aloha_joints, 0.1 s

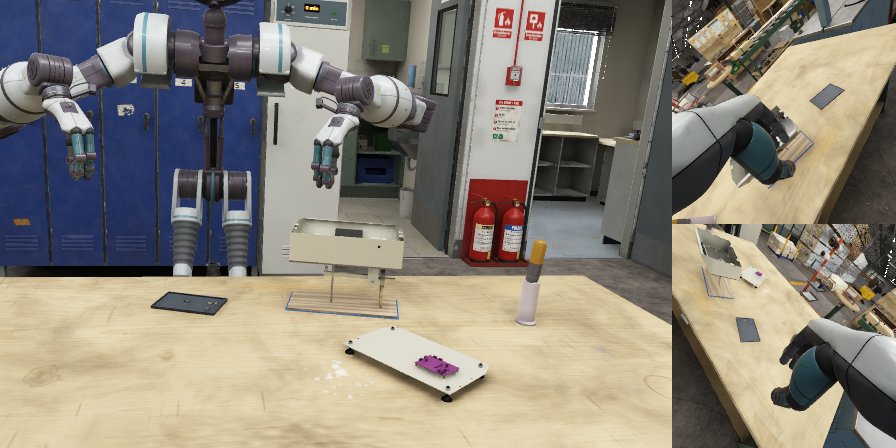R joints 39 60 -16 124 63 -75 10, 595 -301 276, 1 0 -100, 87 50 1, 47, tips 21 24 153, 30 91 155, 6 92 154. L joints 52 70 -36 124 66 -63 16, 596 299 273, 1 0 -100, -87 50 -1, 34, tips 21 -31 153, 30 -85 154, 5 -85 155. Torso joints 518. Base. Camera 2100 38 532, -95 19 -24, 18 98 6
[0.913, 1.220, -0.637, 2.157, 1.160, -1.103, 0.276, 0.29, 0.021, -0.031, 0.153, 0.030, -0.085, 0.154, 0.005, -0.085, 0.155, 0.676, 1.041, -0.284, 2.157, 1.105, -1.300, 0.166, 0.39, 0.021, 0.024, 0.153, 0.030, 0.091, 0.155, 0.006, 0.092, 0.154, 0.518, 0.000, 0.000, 0.000]

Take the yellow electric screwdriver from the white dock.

[0.919, 1.212, -0.639, 2.152, 1.158, -1.110, 0.274, 0.29, 0.021, -0.031, 0.153, 0.030, -0.085, 0.154, 0.005, -0.085, 0.155, 0.679, 1.038, -0.286, 2.149, 1.107, -1.301, 0.162, 0.39, 0.021, 0.024, 0.153, 0.030, 0.090, 0.155, 0.006, 0.092, 0.154, 0.517, -0.019, 0.009, 0.000]
